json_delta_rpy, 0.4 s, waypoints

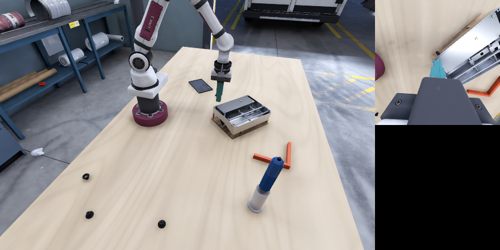R 317 80 114, 1 0 -100, 100 1 1, 0. Camera 400 -648 591, -23 71 -66, 95 30 0

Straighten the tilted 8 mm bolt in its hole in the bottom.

{"arm": {"position": {"x": -0.3, "y": 0.0, "z": 7.6}, "rotation": {"roll": 0.0, "pitch": 0.1, "yaw": 0.0}}}
